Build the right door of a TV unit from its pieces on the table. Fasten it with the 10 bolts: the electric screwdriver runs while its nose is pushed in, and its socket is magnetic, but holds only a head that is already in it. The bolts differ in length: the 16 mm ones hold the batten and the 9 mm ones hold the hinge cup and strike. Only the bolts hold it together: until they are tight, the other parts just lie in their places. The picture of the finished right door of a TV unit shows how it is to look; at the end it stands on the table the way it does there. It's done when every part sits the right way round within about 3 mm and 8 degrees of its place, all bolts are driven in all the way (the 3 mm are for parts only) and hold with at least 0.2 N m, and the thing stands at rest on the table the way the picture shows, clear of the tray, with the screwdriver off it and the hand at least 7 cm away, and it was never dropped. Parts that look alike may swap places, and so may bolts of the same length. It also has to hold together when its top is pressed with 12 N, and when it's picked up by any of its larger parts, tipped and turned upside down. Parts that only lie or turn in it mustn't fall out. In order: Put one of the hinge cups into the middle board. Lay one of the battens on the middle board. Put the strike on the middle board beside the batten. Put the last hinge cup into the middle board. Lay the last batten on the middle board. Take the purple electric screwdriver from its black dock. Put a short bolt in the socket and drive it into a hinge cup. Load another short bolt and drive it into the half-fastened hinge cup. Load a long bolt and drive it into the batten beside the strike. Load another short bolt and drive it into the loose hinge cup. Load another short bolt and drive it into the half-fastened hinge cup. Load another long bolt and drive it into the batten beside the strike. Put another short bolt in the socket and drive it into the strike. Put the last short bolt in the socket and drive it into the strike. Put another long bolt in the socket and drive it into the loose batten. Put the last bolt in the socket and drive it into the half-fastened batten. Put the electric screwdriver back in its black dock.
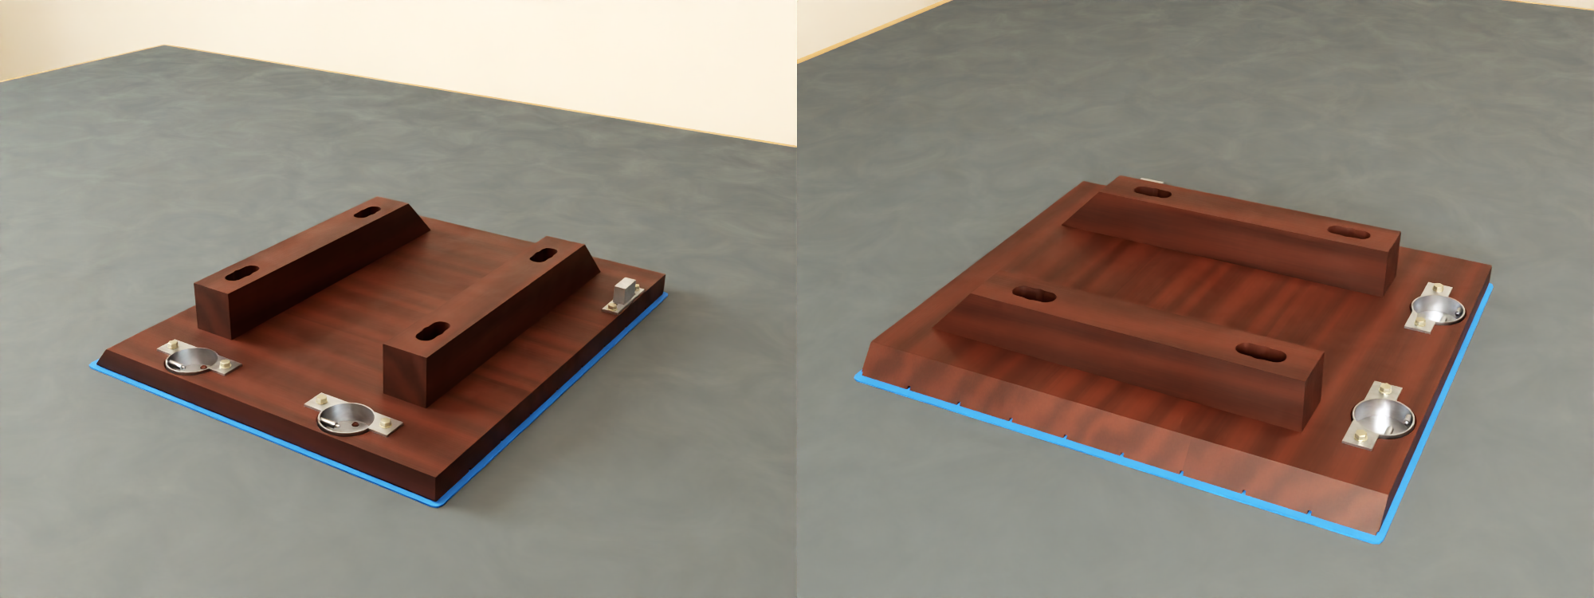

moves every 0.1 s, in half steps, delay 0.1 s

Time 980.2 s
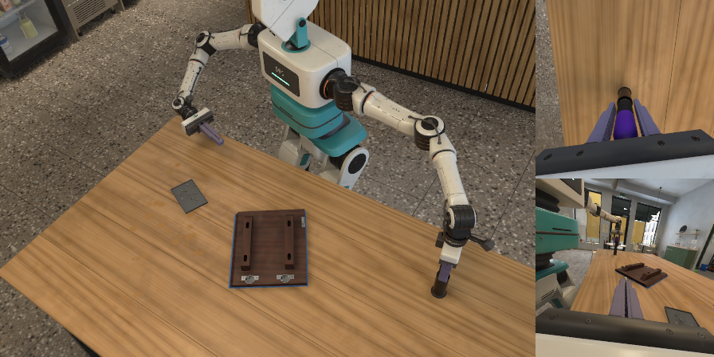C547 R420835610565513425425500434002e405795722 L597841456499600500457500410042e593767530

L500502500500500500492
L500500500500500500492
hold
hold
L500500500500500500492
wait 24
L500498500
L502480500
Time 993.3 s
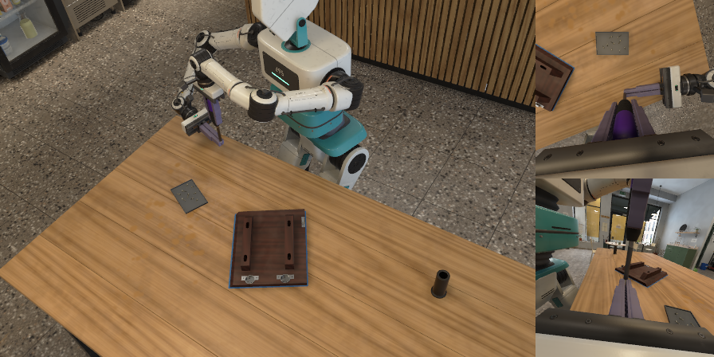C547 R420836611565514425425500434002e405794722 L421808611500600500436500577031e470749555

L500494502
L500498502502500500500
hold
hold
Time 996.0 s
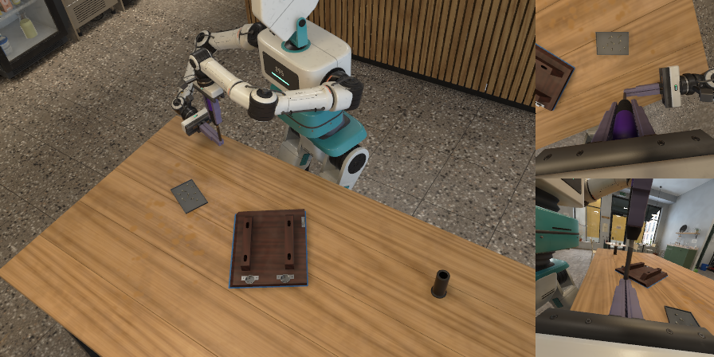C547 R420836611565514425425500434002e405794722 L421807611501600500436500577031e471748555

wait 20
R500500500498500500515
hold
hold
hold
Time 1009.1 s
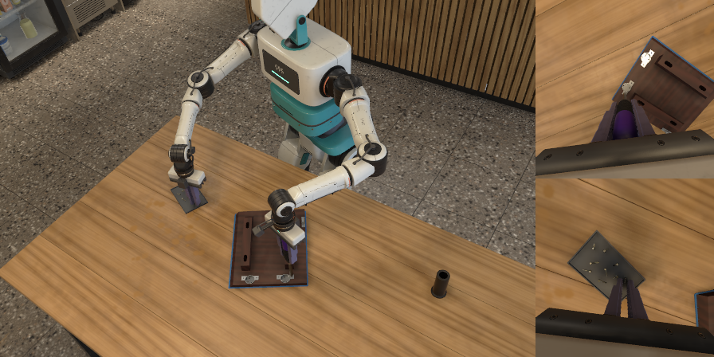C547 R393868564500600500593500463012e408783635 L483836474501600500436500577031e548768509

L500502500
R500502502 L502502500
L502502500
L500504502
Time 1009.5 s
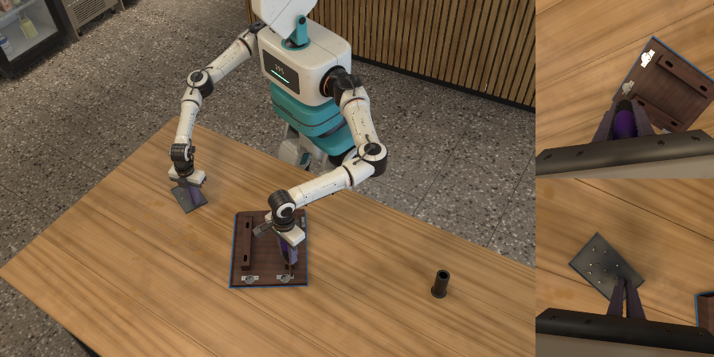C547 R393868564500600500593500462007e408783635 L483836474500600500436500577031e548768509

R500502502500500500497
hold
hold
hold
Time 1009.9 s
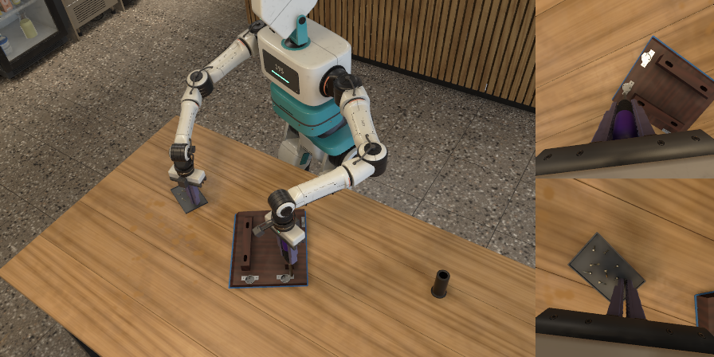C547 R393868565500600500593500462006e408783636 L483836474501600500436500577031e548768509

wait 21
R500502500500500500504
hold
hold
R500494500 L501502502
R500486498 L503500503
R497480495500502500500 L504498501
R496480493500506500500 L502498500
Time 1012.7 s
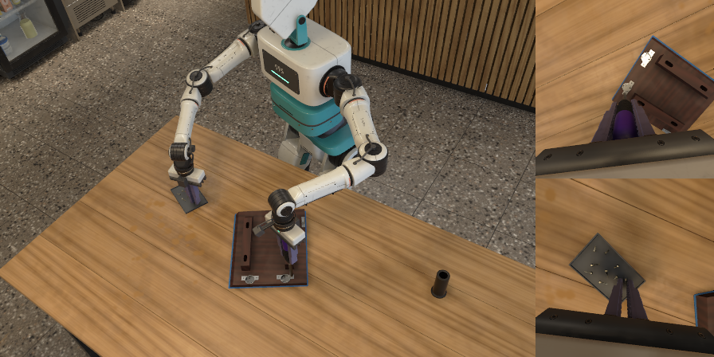C547 R393866565500600500593500462010e407782636 L483836474501600500436500577031e549768509

R497488495 L502498500
L502500500
L500500500
L498500500
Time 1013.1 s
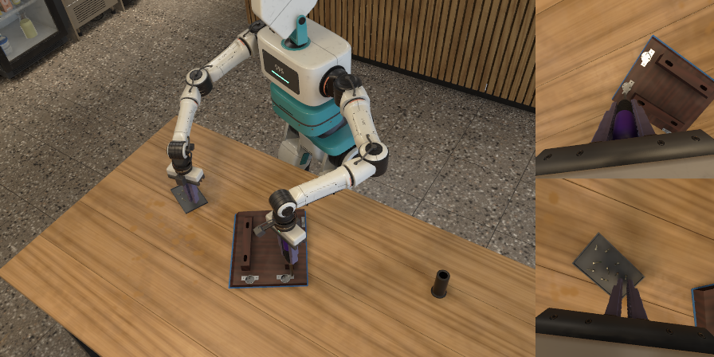C547 R392864564500600500592500460010e407781635 L484836474500600500436500577031e549768509

L498502500
L500502500
hold
hold
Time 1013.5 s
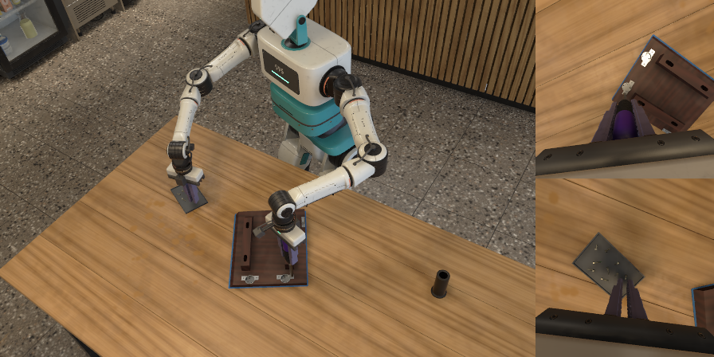C547 R392864564500600500592500460010e407781635 L483837474501600501436500577031e548768509

hold
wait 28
R500508500500498500500 L502502500
R500516500 L502506500
R500516500 L502506500
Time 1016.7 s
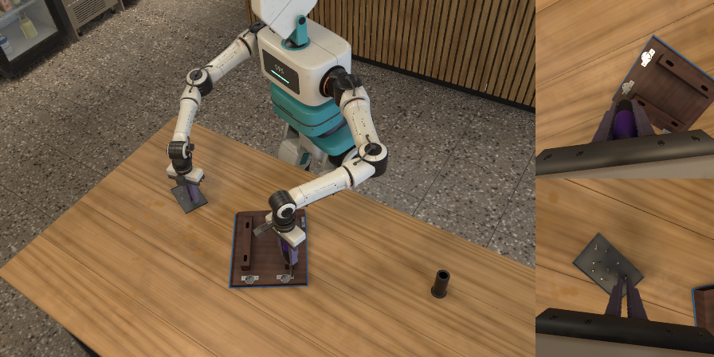C547 R392864564500600500592500460010e408781635 L484837474500600500436500577031e549768509

R498512500 L502508500
R498508500
hold
hold
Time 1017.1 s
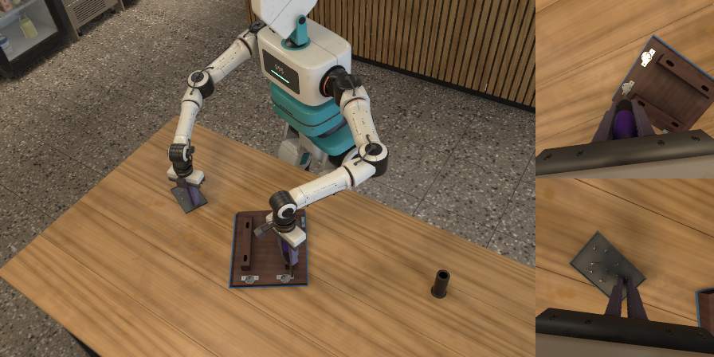C547 R392867564500600500592500461010e409783634 L484838474500600500436500577031e549769509

R500500500500500500497
hold
hold
hold
hold
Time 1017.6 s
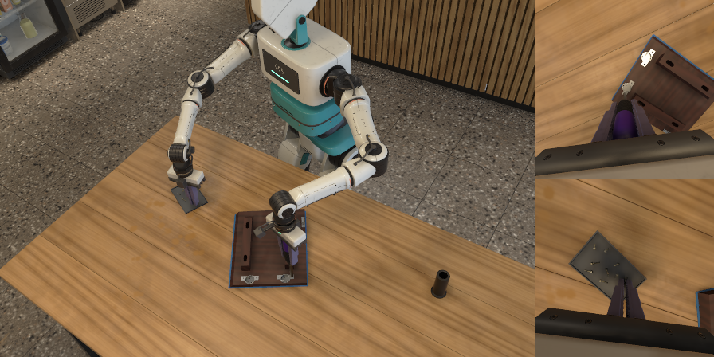C547 R392867564500600500592500461005e409783634 L484838474500600500436500577031e549769509

hold
R501500502 L500508498
R503500505 L500510498
R503500505 L500512500
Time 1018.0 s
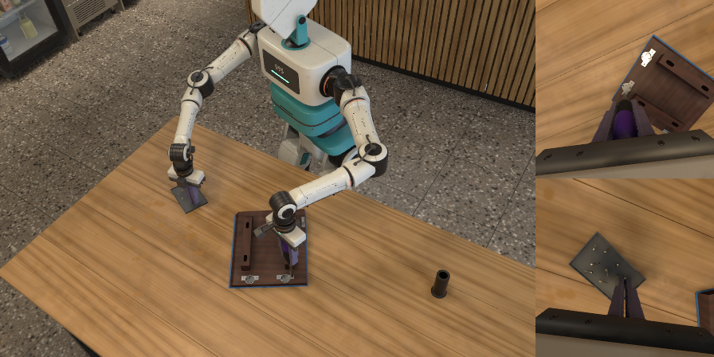C547 R392867564500600500592500461005e408783635 L483838474500600501436500577031e549769509

R503502503
R502504500
hold
L500510500
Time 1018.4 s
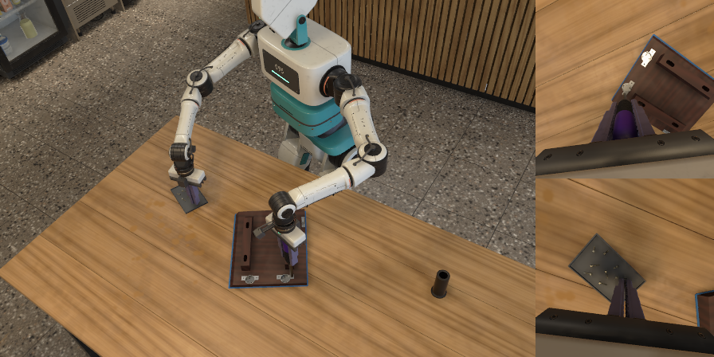C547 R393868565500600500592500461005e407783636 L483838474500600500436500577031e548769509

hold
hold
hold
hold
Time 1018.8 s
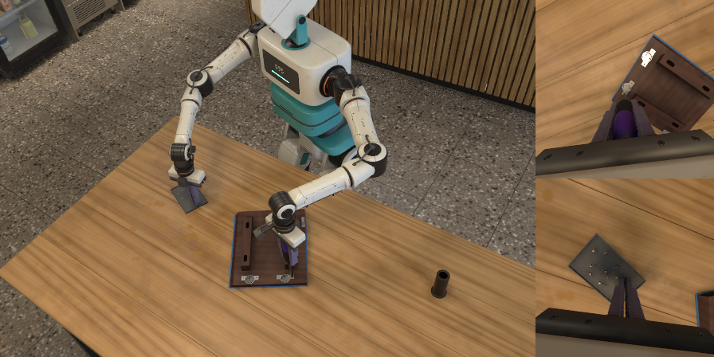C547 R393868565500600500592500461005e407783636 L483838474501600500436500577031e548769509

hold
hold
L502510500
hold
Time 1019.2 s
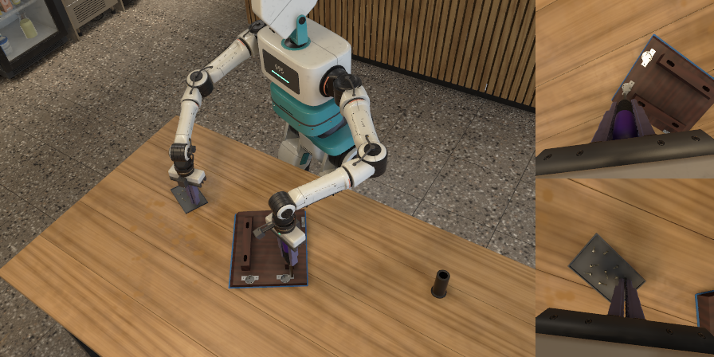C547 R393868565500600500592500461005e407783636 L483839474501600500436500577031e548769509

hold
L500512498
L500512500
hold
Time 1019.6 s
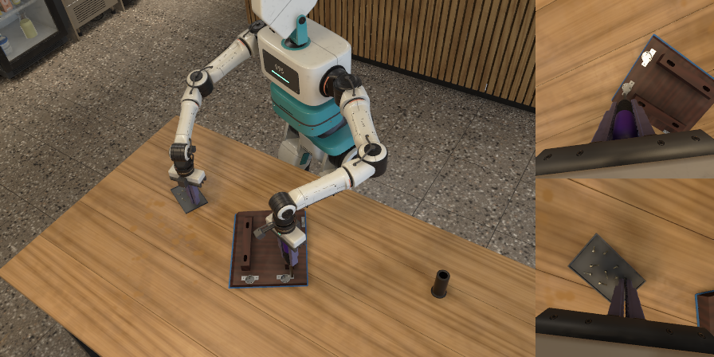C547 R393868565500600500592500461005e407783636 L483839474501600500436500577031e548769509

hold
L500512500
hold
hold
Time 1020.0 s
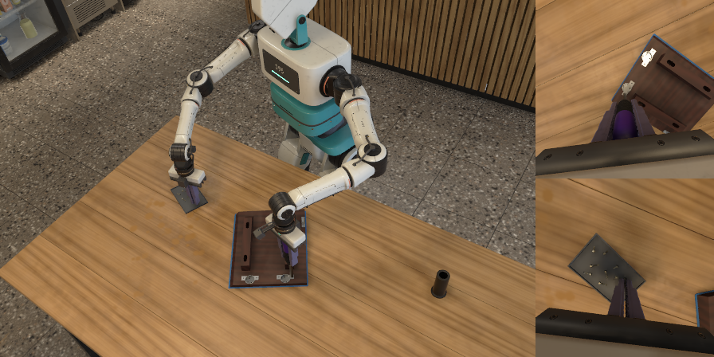C547 R393868565500600500592500461005e407783636 L483839474501600500436500577031e548769509

hold
L502510500
hold
hold
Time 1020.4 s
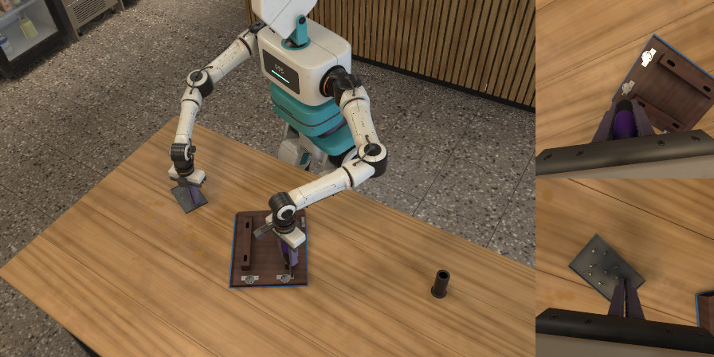C547 R393868565500600500592500461005e407783636 L483839474500600500436500577031e548769509

hold
R500500500500500500497
hold
hold
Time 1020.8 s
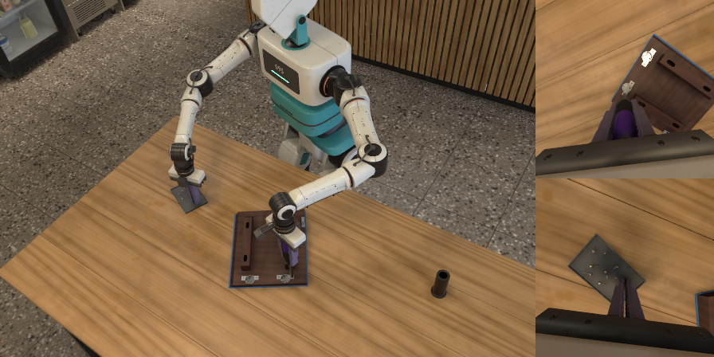C547 R393868565500600500592500461005e407783636 L483839474500600500436500577031e548769509

hold
hold
hold
hold
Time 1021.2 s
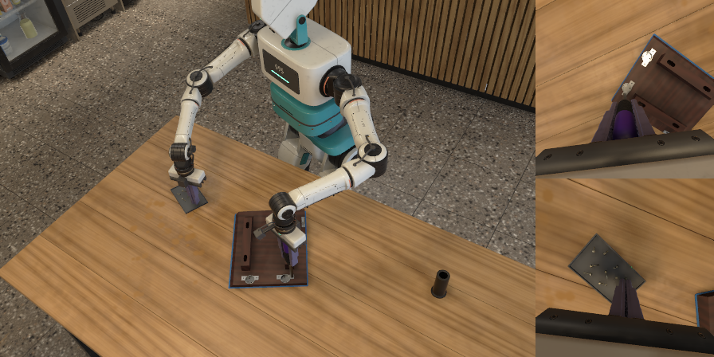C547 R393868565500600500592500461002e407783636 L483839474500600500436500577031e549769509

hold
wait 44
R500484498 L502496500
R500462498500502500500 L502478500
R505456512491516494500 L501458502
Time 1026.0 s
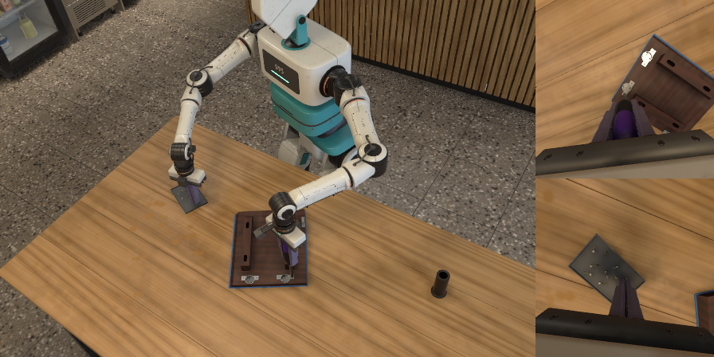C547 R393866565500600500592500461002e407782636 L483838474500600500436500577031e549769509

R515460530481534485500 L499432506
R519466540476546480500 L483436535
R521474540475552475500 L467452566
R523480541476552472500 L461470585
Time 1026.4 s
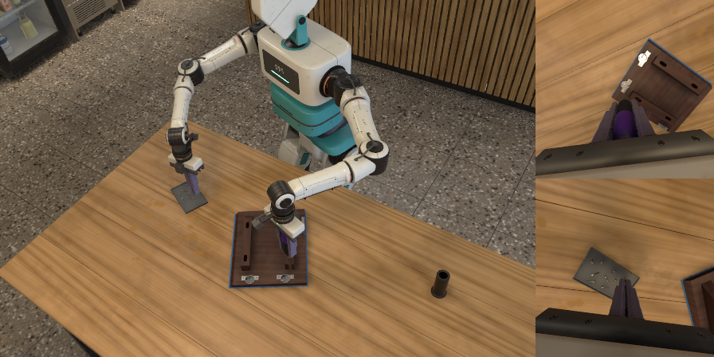C547 R396857571509598485577484439002e395779658 L481826480500600500436500577031e548765509

R521482540477552468500 L457480591
R523484543477550466500 L457482591
R523484543480548464500 L457480591e471488499
R523482543483546461500 L459478591
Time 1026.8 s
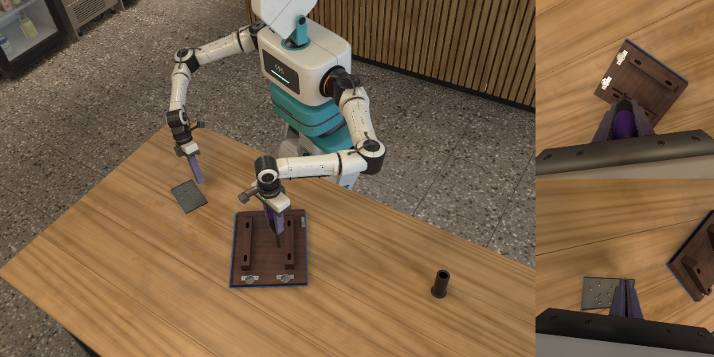C547 R401853580521590462541457420002e391784682 L472822499501600500436501577031e543764508

R525480541483544459500 L459478591
R525478541484542455500 L459480591
R522480544485540453500 L457480592
R520480544487538452500 L454480598
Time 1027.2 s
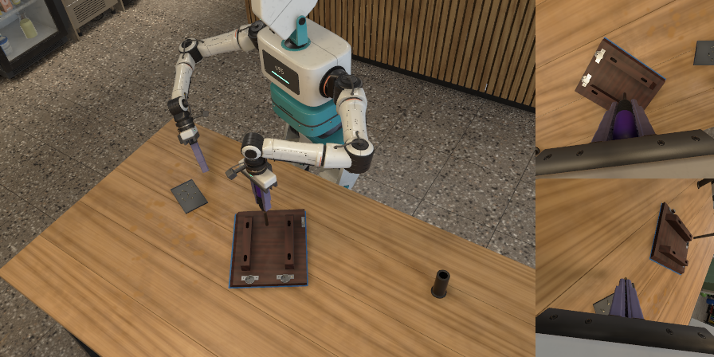C547 R405849588531578445502442418002e394786698 L464818517501600500436500577031e536763508

R521478542488536450500 L455480602
R519478540488534448500 L456482598e431482514
R519478542490530446500 L457484591
R516480543491528444500 L458486589
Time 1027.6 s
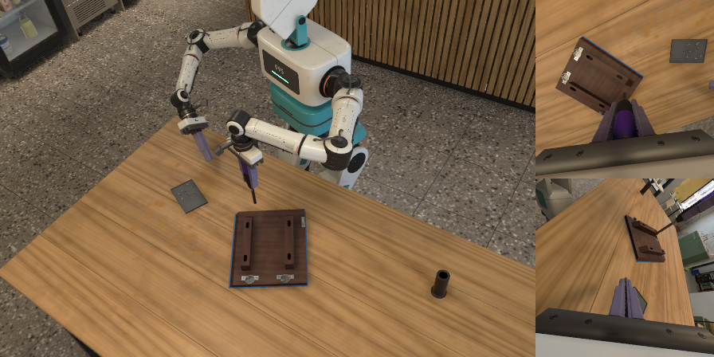C547 R409844598539559429457443430002e400787716 L453814538501600500436501577031e521760511

R516480543491524442500 L456484588
R516474545492520440500 L454478588
R518474545492518438500 L456478588e428478542
R519476540492516438500 L458480589
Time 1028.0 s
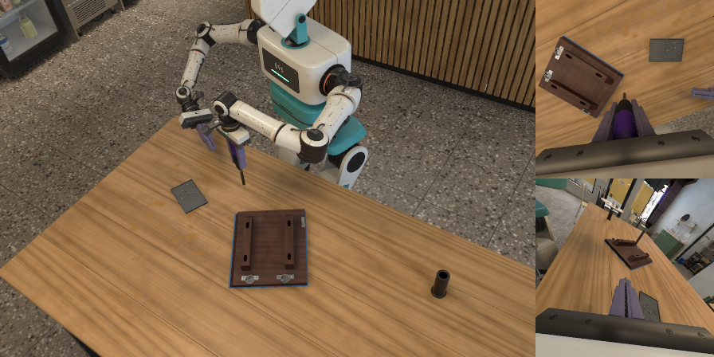C547 R412839608545536418424467444002e407787727 L443810558501600500436500577031e504757517

R524478530494512441500 L460482589
R528486505495506460500 L457480591
R528498478498502483500 L456476590
R518502476 L458478589
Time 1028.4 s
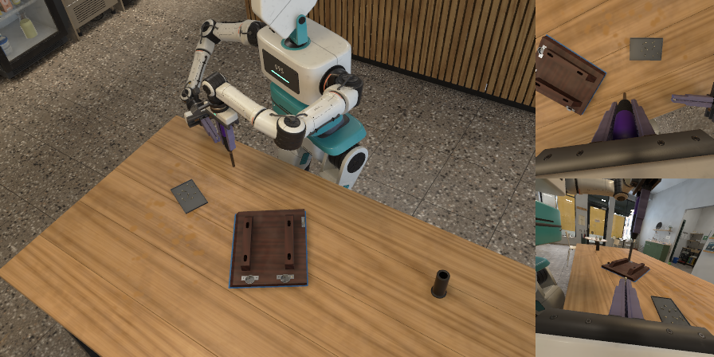C547 R417835614547514413412499452002e411788732 L434806578501600500436500577031e488752529

R507500489 L462482590
L464486590
L462490588
L468500571
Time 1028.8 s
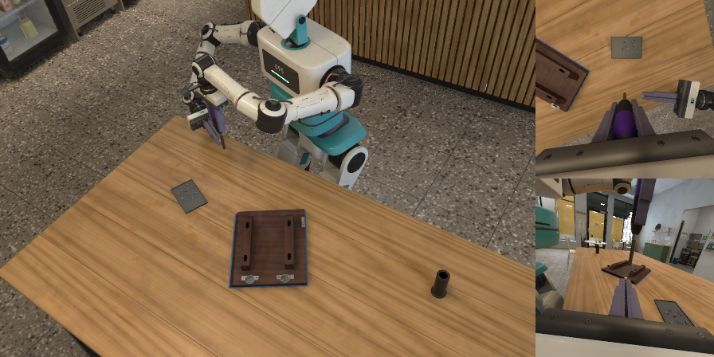C547 R419835611547513413412500452002e411790730 L424802600501600500436501577031e473748549

L475508552
L485506527
L496502509
hold
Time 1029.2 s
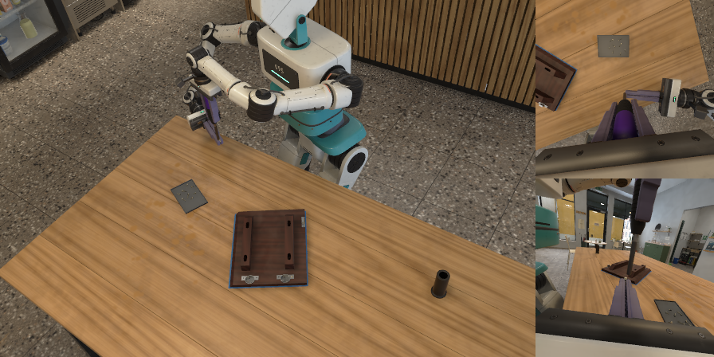C547 R419835611547513413412500452002e411790730 L419803609501600500436500577031e470749556

hold
hold
hold
hold
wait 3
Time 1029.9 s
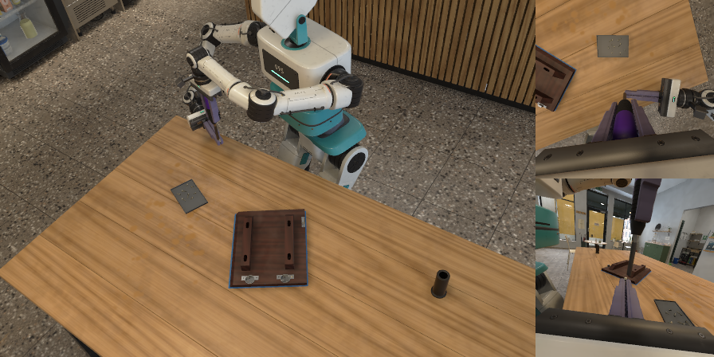C547 R419835611547513413412500452002e411790730 L419804609500600500436500577031e470749555

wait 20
L502500500
L505502503
L507504506
L505504505
L501506502
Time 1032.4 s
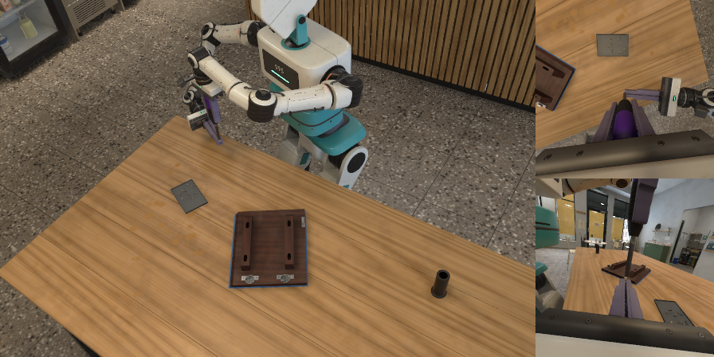C547 R419835611547513413412500452002e411790730 L420805610500600500436500577031e470749555

L500506500
L500506500
L500508498
L500510498
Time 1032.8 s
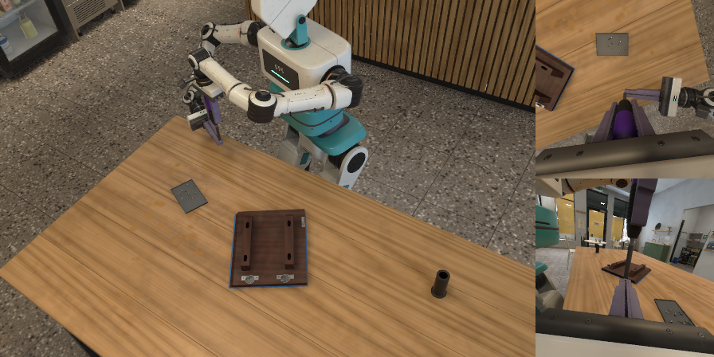C547 R419835611547514413412500453002e411790730 L420806610500600501436500577031e470750555

L500512500
L500512500
R502492499
hold
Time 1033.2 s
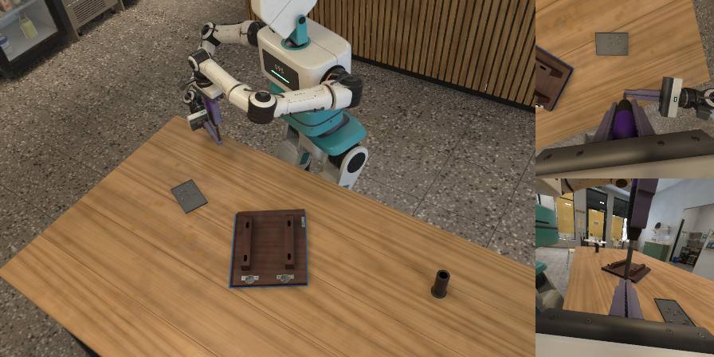C547 R419836611547514413412500453002e411790730 L420807610500600501436500577031e469751555

hold
hold
hold
L500502500
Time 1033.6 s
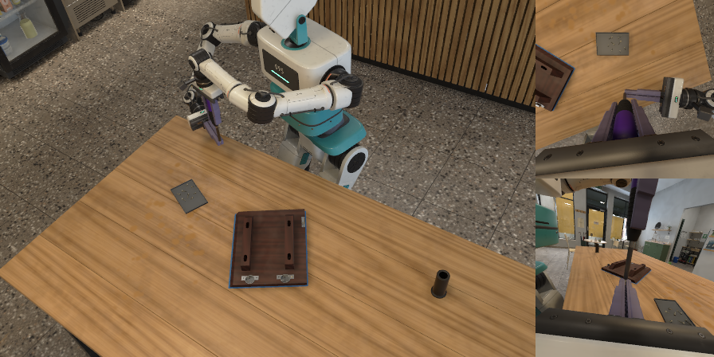C547 R419835610547514413412500453002e411790730 L420807610501600500436500577031e469750555

L498496500
L498496500
L498498501
hold
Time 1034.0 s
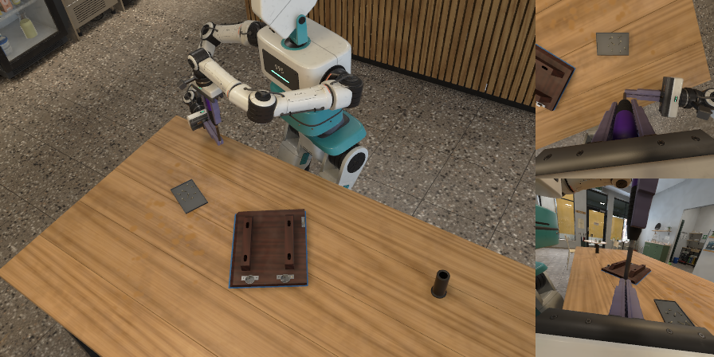C547 R419835610547514413412500453002e411790730 L420806610501600500436500577031e469750555

hold
hold
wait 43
R500500500500500500515
hold
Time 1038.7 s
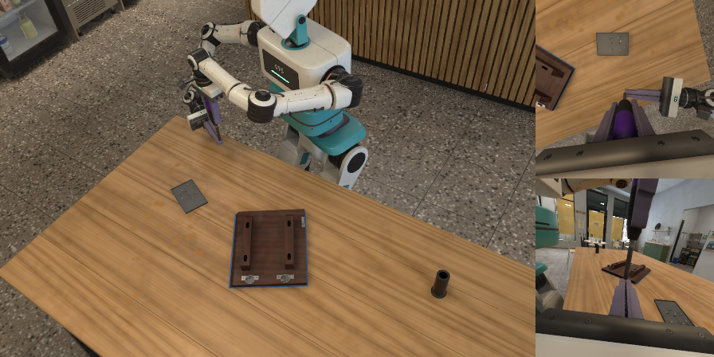C547 R419835610547514413412500453002e411790730 L420806610501600500436501577031e469750555

hold
L502500500
R499500504 L500496500
R491498518 L500476500
